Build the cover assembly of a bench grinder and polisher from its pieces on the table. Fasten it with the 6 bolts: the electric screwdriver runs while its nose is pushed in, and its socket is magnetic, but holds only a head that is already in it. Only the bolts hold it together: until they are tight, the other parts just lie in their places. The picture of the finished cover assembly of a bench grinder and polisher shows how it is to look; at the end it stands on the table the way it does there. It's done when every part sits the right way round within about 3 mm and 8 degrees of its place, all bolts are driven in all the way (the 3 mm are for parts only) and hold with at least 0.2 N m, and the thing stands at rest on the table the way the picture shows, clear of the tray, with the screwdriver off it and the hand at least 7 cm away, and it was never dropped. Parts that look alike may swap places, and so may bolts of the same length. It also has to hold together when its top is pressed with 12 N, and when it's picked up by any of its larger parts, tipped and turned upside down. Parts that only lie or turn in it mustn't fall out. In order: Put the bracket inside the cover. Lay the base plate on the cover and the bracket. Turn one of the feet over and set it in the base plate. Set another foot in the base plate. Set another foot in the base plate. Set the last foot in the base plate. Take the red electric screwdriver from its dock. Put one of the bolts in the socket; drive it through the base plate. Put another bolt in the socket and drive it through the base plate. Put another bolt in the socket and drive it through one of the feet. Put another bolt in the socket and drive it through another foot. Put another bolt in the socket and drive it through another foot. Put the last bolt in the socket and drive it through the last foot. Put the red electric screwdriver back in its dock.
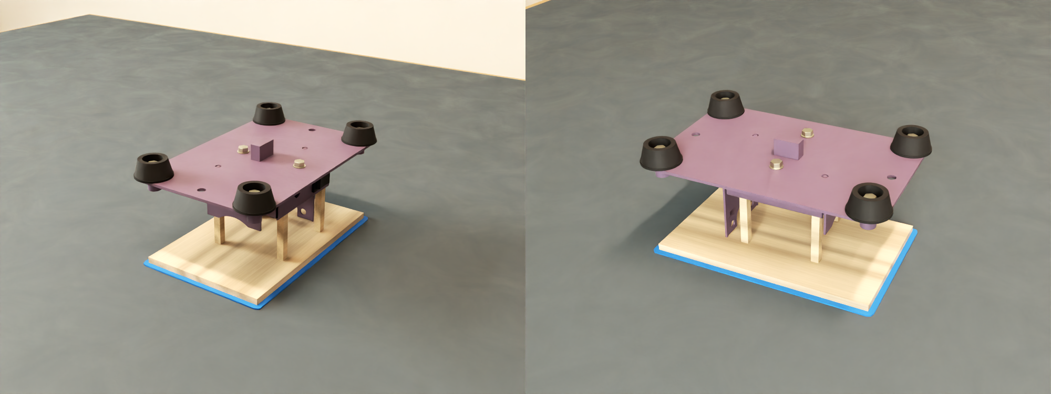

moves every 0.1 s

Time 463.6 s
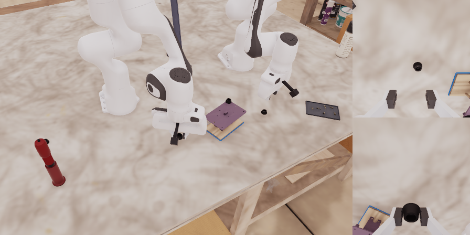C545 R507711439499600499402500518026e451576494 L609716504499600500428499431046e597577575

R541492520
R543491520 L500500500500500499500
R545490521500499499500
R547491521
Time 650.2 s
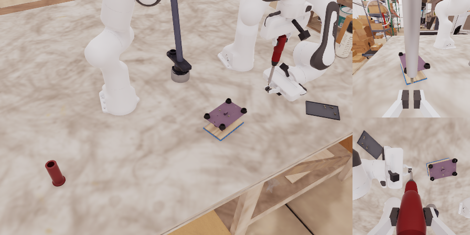C545 R600646499501600500413500451037e480587500 L600704499411517458458501591007e636590578

R485501494 L510501504
R474504490 L515502506501500500500
R464506488 L520503507504499498500
R457507485500500501500 L523504506509497495500
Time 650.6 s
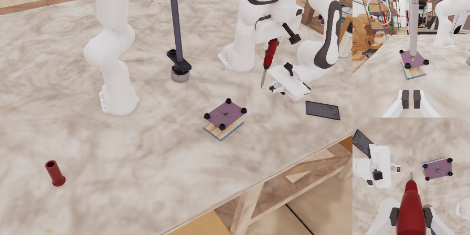C545 R590648495501600500413501451037e470581502 L607705502411519458457499590007e637590580

R453507484 L525505503512496493506
R451508483 L525507502514496492500
R451508484 L525508501515496492503
R453509483 L525508501515495491500
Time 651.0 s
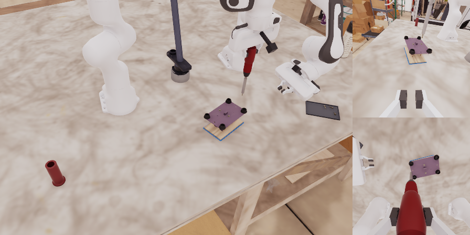C545 R569653488501600500413501450037e453575509 L618707503417537459451485586011e632586580

R454509482 L525509500515495491500
R454508481 L525509500515495491500
R454508481e468498513 L525509500515494490500
R453509481499500501500 L525508500514493490500
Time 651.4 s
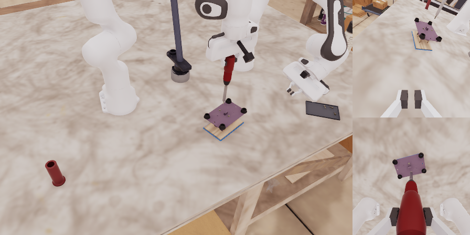C545 R549657480501600500413501451037e439573516 L629711504426556463441473576010e629585579

R458510484 L525507501514493490504
R471510489 L525507502514493490500
R483510494 L524508502513492490500
R493508498 L524509502513492490497
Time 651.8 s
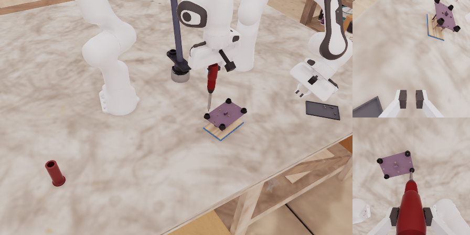C545 R535662474500600500413500450037e431573520 L640715505439573469429467562014e626584578

R499504499 L525508502513491490500
R500502500 L526507501512491489500
L526507501511491489500
L525507501511491489500
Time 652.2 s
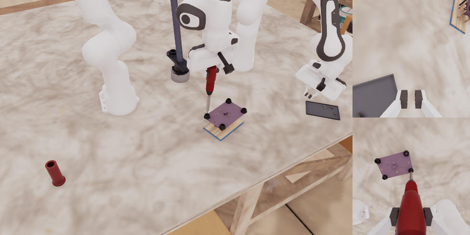C545 R535664474500600499413499451037e431573519 L651718505454586476417468545011e626584576

L525508501511490489500
L524508501510490489500
L524508502509489488500
L525507502509489488500
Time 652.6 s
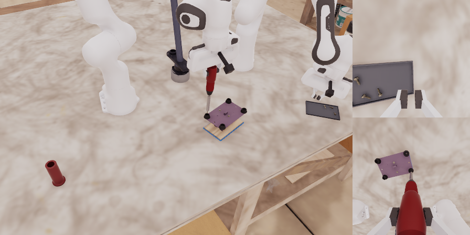C545 R535663474500600499413499451037e431573519 L662721506472595484406477526011e626586573

L525508502509489488500
L525508502509489488500
L523508501508490488500
L521506501507491489500
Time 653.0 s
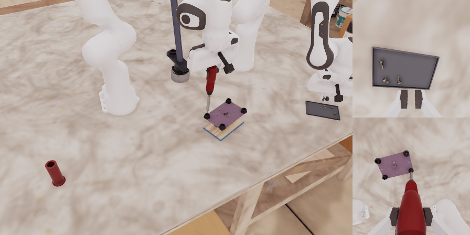C545 R535663474500600499413499451037e431573519 L673724507491599494401491508011e626588568

L516506501505493492500
L511504501504496494500
L505502501502498497500
L501501500501499499500
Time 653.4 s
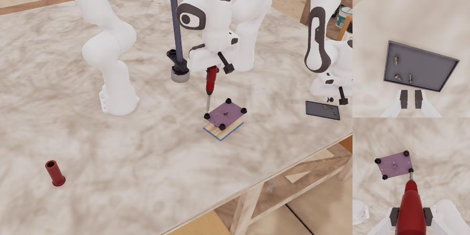C545 R535663474500600499413499451037e431573519 L678726507499600499400499500011e626590564

hold
L500500500
hold
L500500500
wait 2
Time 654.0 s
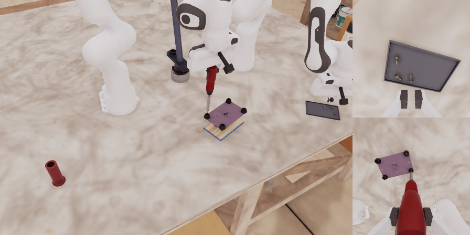C545 R535663474500600499413499451037e431573519 L679726507500600500400500499011e626590564

hold
hold
hold
hold
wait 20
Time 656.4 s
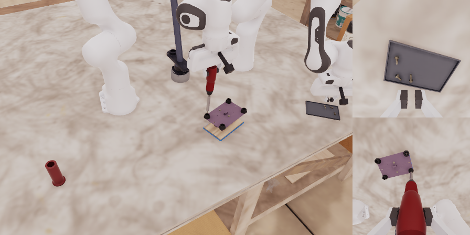C545 R535663474500600499413499451037e431573519 L679726507500600500400500499011e626590564

R500501500
R500503500
R500506501
R501507501
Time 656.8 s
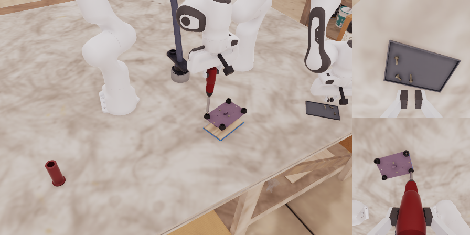C545 R535666474500600499413500451037e431573519 L679726507500600500400500499011e626590564

R501508500
R500507500
R500505500
R500503500
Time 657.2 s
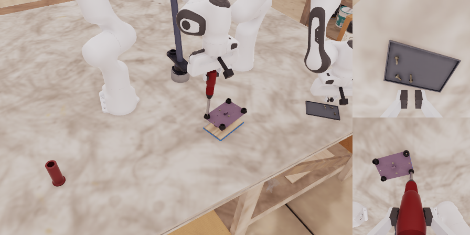C545 R535669474500600499413499451037e433573518 L679726507500600500400500499011e626590564

R500503500
R499502500
R500501500
hold
